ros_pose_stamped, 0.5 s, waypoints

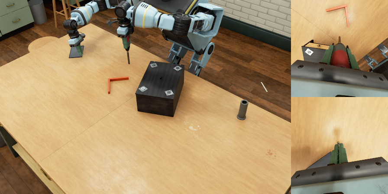R 563 -429 62, 0 23 -97, 90 43 11, 2. L 523 40 303, 0 1 -100, -90 -43 0, 36. Base. Camera 1449 1183 1210, -50 -55 -67, -70 71 -6
right_pose: {position: {x: 0.5631, y: -0.4293, z: 0.0618}, orientation: {x: -0.525, y: -0.843, z: -0.101, w: 0.061}}
right_gripper: {position: 0.0016}
left_pose: {position: {x: 0.5227, y: 0.0398, z: 0.3025}, orientation: {x: -0.845, y: 0.535, z: 0.002, w: 0.003}}
left_gripper: {position: 0.0359}
base: {forward: 0.0000, left: 0.0000, turn_left: 0.000}

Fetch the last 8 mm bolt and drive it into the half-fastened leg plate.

right_pose: {position: {x: 0.5467, y: -0.2424, z: 0.0676}, orientation: {x: -0.570, y: -0.751, z: -0.266, w: 0.201}}
right_gripper: {position: 0.0000}
left_pose: {position: {x: 0.5226, y: 0.0398, z: 0.3034}, orientation: {x: -0.845, y: 0.534, z: 0.002, w: 0.003}}
left_gripper: {position: 0.0009}
